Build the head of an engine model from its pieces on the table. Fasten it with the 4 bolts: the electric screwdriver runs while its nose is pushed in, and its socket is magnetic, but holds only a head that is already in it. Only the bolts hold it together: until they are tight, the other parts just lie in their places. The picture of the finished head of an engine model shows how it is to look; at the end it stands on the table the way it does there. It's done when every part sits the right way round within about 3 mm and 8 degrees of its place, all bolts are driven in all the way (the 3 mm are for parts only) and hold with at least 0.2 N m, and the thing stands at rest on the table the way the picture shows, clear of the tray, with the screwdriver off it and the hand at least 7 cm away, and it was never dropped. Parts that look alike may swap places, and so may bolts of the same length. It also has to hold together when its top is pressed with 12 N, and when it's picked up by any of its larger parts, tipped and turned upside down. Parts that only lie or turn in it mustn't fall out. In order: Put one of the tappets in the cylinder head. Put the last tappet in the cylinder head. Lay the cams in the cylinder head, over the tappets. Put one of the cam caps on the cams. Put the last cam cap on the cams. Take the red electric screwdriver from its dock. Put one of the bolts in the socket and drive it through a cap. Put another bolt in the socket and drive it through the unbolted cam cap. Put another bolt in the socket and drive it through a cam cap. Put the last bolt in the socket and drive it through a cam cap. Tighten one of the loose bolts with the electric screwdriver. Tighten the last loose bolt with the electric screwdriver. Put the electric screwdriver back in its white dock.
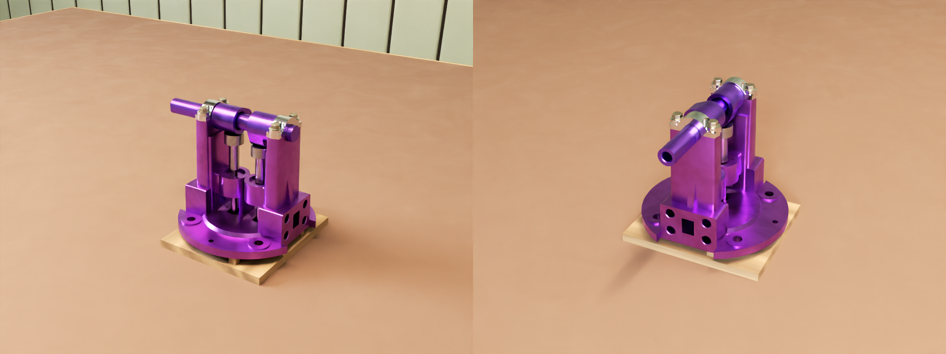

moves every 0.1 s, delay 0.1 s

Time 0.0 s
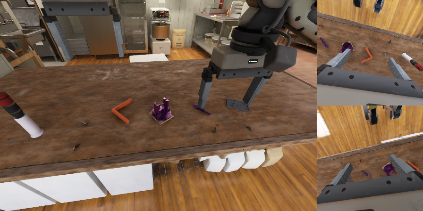C540 R545548314501600500401500488110e607525297 L466524331500600500401500487110e417493284

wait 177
R501500499 L502500501 B500500493
R506500497500502500500 L507500502500502500500 B501500479
R514500494500504500500 L517500505500504500500 B502500462
R520500492500506500500 L524500507500506500500 B502500448
R521500491500506500500 L526500508500507500500 B502500438
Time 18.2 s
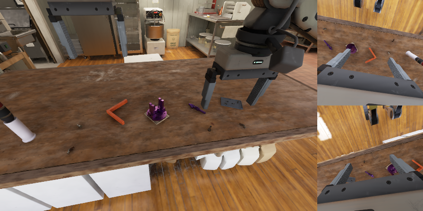C540 R545552310501600500400501492110e607529291 L467529331500600500400500491110e417497285

R517500491500506500500 L522500506500506500500 B503500433
R512500493500504500500 L515500503 B503500432
L507500502501502500500 B503500437
R499500500 L498500500501500500500 B502500446
R492500504500498500500 L489500497500497500500 B501500460
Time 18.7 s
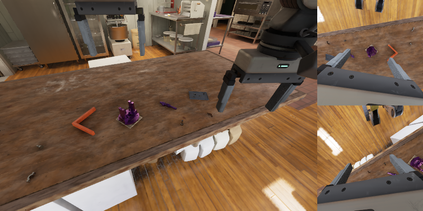C541 R552552307500600500400500501110e612530285 L476529334500600500400500500110e425497289

R485500508500495500500 L481500495500495500500 B501500476
R480499510500493500500 L475500493500494500500 B503500492
R479500510500494500500 L474500493500494500500 B513500500
R483500508500495500500 L480500495500495500500 B529500501
R491501506 L489501499500497500500 B544500500
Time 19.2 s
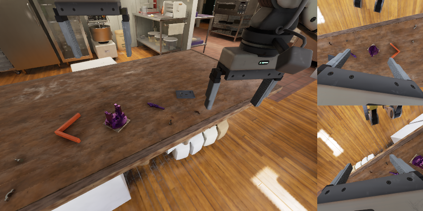C541 R544552311500600500400500491110e606530293 L466528330500600501400500490110e416497285

R497501505 B551499499
L499501500 B550499499
R500500499 B541500499
R499500499500499500500 L499499498 B527501500
B510500502
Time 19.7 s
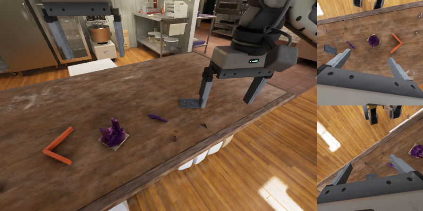C541 R542552314500600500401500487110e604529297 L463529331500600500401500487110e414498283

R497499499 L496498497500499500500 B500500512
R492499501500498500500 L490499494500497500500 B498500527
R483500506500495500500 L480500493500495500500e483499489 B501500544
R478500509500493499500 L475501492500493499500 B503500557
R479500508500494500500 L477500490500493500500 B503500565
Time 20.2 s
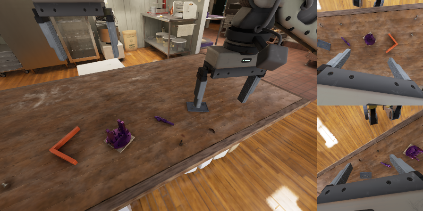C540 R537550310500600499402500482110e600528296 L457527323500600500402500482110e409496275

R483500505500495500500 L482500491500495500500 B503500568
R489500503 L489500494 B503500567
R497500501501499500500 B503500561
R504500499501501500500 L504500502499501500500 B502500550
R511500496500503500500 L512499506500503500500 B501500536
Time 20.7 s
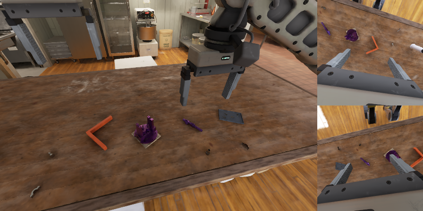C540 R525553319501600499404501474110e588529307 L444529324500600501404500473110e398499275

R518500494500505501500 L520500509500505500500 B501500519
R522500493500506501500 L525500510500506501500
R522500493500506500500 L525500509500506501500
R515500494500505500500 L518500506500505500500
R507500496 L508500503
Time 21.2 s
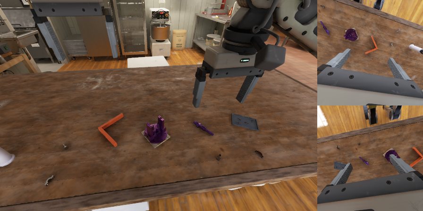C540 R540552313500600500401500484110e602530297 L461529327500600500401500484110e412498280

L502500502
R501500500 L501500501
hold
hold
hold
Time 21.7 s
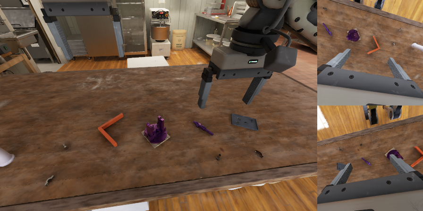C540 R542552312500600500401500486110e604530295 L463529328500600500401500486110e414498282

hold
L500500500
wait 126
L497504500500499500496
L492510499500497500500e491498494
L484520498500494500488
L477529497500491500500e477508490
L472537499500489500490
L469540500500488500500
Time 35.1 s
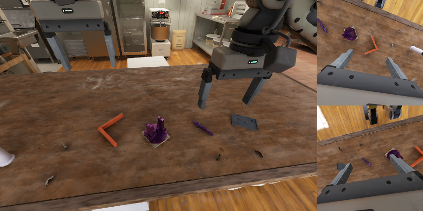C540 R542552312500600500401500486110e604530295 L457537327500600500402500478098e407500279

L467541500500487500491
L466541499500487500500
L466541498500487500490
L467541498500487500500e479517486
L467543498500487500490
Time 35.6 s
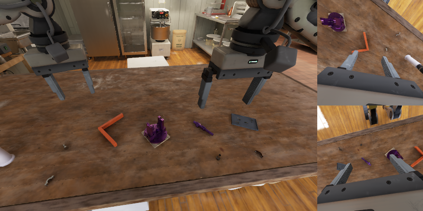C540 R542552312500600500401500486110e604530295 L440558327500600500410500456069e393511272

L467545498500488500500
L468546498500488500491
L469545498500487500500
L469544497500487500490
L468544497500487500500
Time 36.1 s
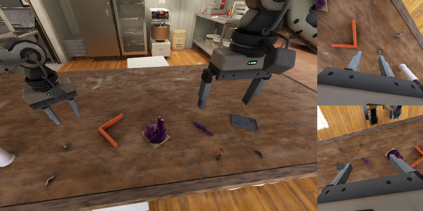C540 R542553312500600500401500486110e604530295 L422583326500600500423500436050e385522265

L468543497500488500491
L469540498500488500500e495512492
L474536498500489501495
L481530499501491501500
L489524499501494500500
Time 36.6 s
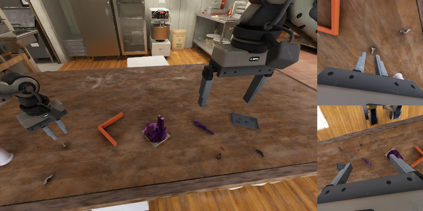C540 R542551311500600500401500487110e604530294 L406603324500600500439500421026e381528260

L496518499
L500512500
L501507501
L500504501
hold
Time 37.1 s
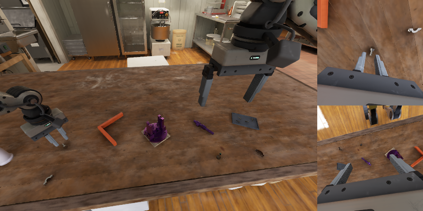C540 R542551311500600500401500487110e604529294 L404612324500600500444500417026e381532261

hold
hold
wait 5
Re502495498
hold
hold
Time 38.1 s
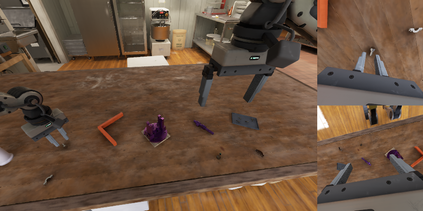C540 R542551311500600500401500487110e604529294 L404613324500600500443500418026e381532261

hold
hold
hold
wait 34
L500501500500500500494
L500506498
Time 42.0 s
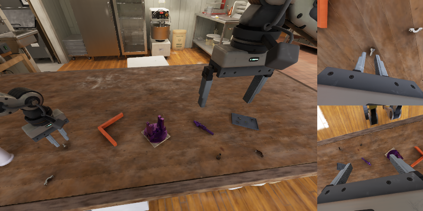C540 R542552311500600500401500487110e604529294 L404613324500600500443500418024e381532261

L500512496500501500497
L499514497
L498511499
L499508500
L500505500
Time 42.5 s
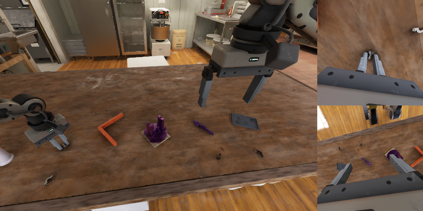C540 R542552311500600500401500487110e604529294 L403619323500600500443500418017e381534261

hold
L500502500500500500483
hold
hold
hold
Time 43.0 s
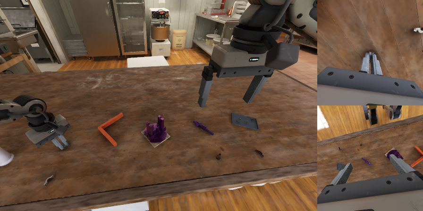C540 R542552311500600500401500487110e604529294 L403619323500600500443500418007e381535262

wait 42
R497501500500501501494 L501499500
R490504500499504503500e500497500 L501492500
R481509499499507506486e499493500 L505483500500499499500
R470513499498511509500e497492502 L516478498500495495500
R461516500497515512484 L529479496500492491500
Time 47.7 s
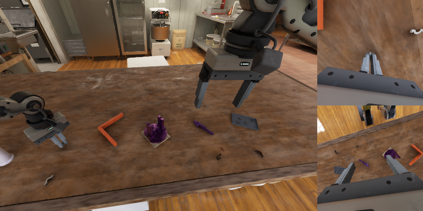C540 R536554311494600499400494494092e604528294 L405615323501600501444501417007e381533261

R455518501495518514500 L541482494500488488500
R452519501494519515485e487511510 L549484493500486485500
R452520501493519515500 L552484492499485483500e498502496
R451520500492519515484 L551484491498486483500
R450520499491518515500 L552482490498486483500
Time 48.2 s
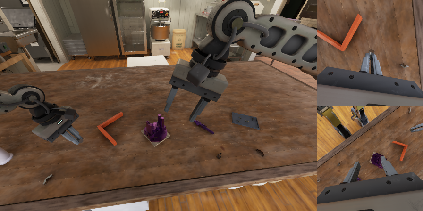C540 R512563311469595495408472529047e598529299 L428604319526597503467512406007e379531258

R450522499490518514486 L552484488496486482500
R450520501490517514500 L552482489496486482500
R454518501490515513495 L552481490495486482500
R465516501492511510500 L553482490494487483500e503500506
R476515500495507506500 L550484491494489484500
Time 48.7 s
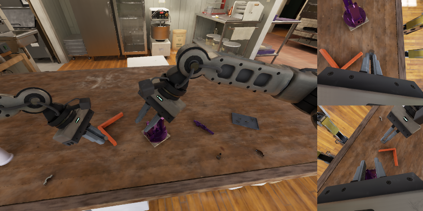C540 R487574311446584491430461559026e588541304 L456595314553584507496510401007e379532258

R485513500 L542486493495491486500
R492509500 L531488495495493488500
R496506500 L521492497497495492500
R498504500 L513496498498497495500
L508498499499498497500
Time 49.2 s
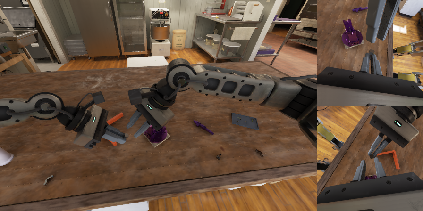C540 R481580311442581491434460563026e583545306 L474589311568573508511501401007e381534262

L504499499499499498500
hold
hold
hold
L500500500
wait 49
R498504500
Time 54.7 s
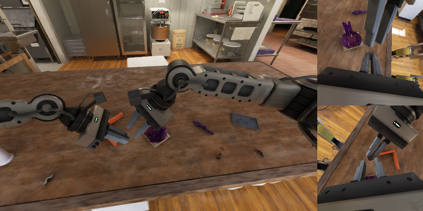C540 R481580311442581491434460563026e583546306 L476589310570571508512500401007e382534262

R494509499500500500497
R492511498
R492510499
R494508500
R496506500
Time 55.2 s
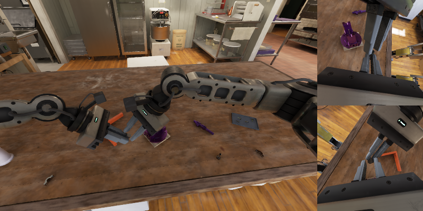C540 R478584311442581491434460563023e581548306 L476589310570571508512500401007e382534262

R497503500
hold
hold
R500500500500500500477
hold
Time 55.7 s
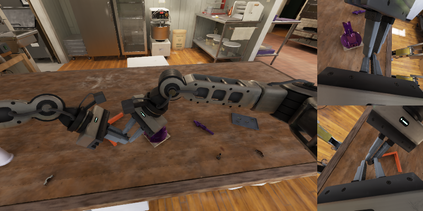C540 R477585311442581491434460563021e580549306 L475589310570571508512500401007e382534262

hold
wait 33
L500500500500500500514
L500500500500500500512
hold
hold
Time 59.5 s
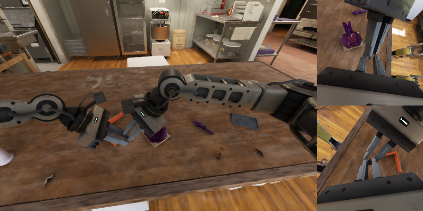C540 R477585311442581491434460563013e580549306 L475589310570571509512500401019e382534262

R502502500 L498499500
R507507501 L494495499
R512510504500501498500 L490490499
R515508510500502493500 L488488499
R517505520499504486500 L488489499
R520503532499507479500 L491491499
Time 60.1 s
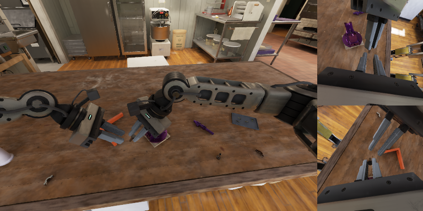C540 R481588313446584492433463564013e582549306 L472585310570571509512500401019e380534259

R523500539500509474500 L494494499
R523496541501510471500 L496496499
R521496537502510473500
R518499529502508478500 L499499501
R514505519502505485500
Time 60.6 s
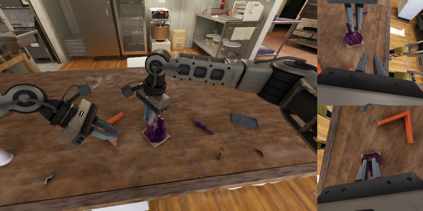C540 R492588332487599497434493575013e568537311 L469582309570571509512500401019e378533256

R506510508 L500500500
R501512502501501498500
R500510500
R500506500
hold
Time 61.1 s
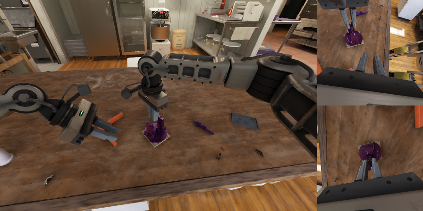C540 R496593337500600499438501578013e563536312 L469582309570571509512500401019e378533256

hold
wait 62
R499500499
R498501498
R498501498
R499502499
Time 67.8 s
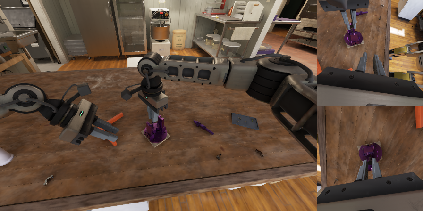C540 R495593336500600499438501578013e563536312 L469582309570571509512500401019e378533256

R500502500
R500502500
R500502500
R500502500
R500502500
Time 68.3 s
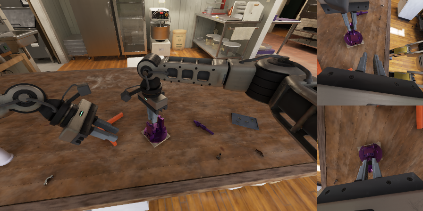C540 R495594336500600499438501578013e563537312 L469582309570571509512500401019e378533256

R500502500
R500503500
R500503500
hold
hold
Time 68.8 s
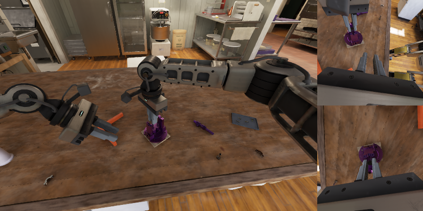C540 R495595336500600499438501578013e563537312 L469582309570571509512500401019e378533256

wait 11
R500502500
R500506500
R500510500
R500511500
R500509500
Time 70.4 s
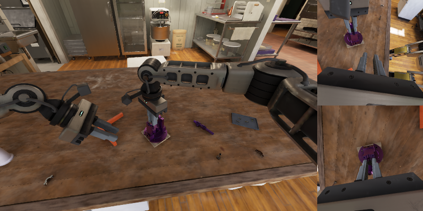C540 R495598336500600499438501578013e563539312 L469582309570571509512500401019e378533256

R500506500
R500503499
hold
R500501500
hold
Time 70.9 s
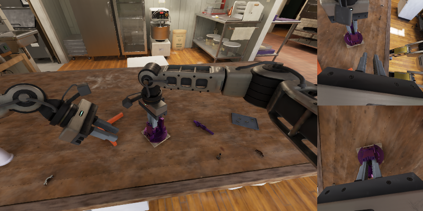C540 R495601336500600500438500578013e563540312 L469582309570571509512500401019e378533256

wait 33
R500501500500500500514
R500501500500500500507
hold
hold
R500497500
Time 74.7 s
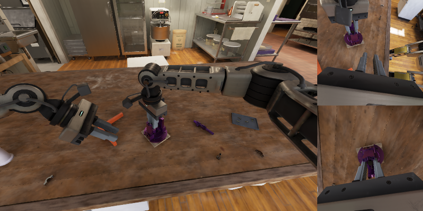C540 R495601336500600500438501578020e563540311 L469582309570571509512500401019e378533256

R501489499
R503481498
R510480496
R519485492500500500504
R533496487
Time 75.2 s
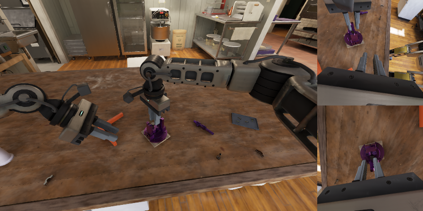C540 R498594335500600500438500578020e565537311 L469582309570571509512500401019e378533256

R544505483
R549511481499501500500
R550511480
R551511479
R551510479
